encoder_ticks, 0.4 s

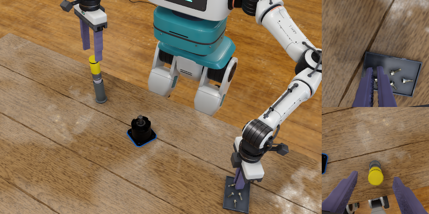R joints 100 45 -79 113 97 -103 91, 424 -188 241, 11 -4 -99, -37 -93 0, 70. L joints 69 56 -77 74 80 -83 -38, 517 422 19, 0 0 -100, 81 59 0, 8. Torso joints 316. Base. Camera 1085 457 945, -58 -33 -74, -49 87 0
3184,2558,1146,3336,3147,873,3082,70,2835,2691,1177,2888,2962,1105,1619,8,316,0,0,2048

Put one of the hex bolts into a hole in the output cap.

3183,2558,1145,3336,3146,874,3082,70,2863,2700,1195,2904,2990,1069,1682,5,317,0,0,2048
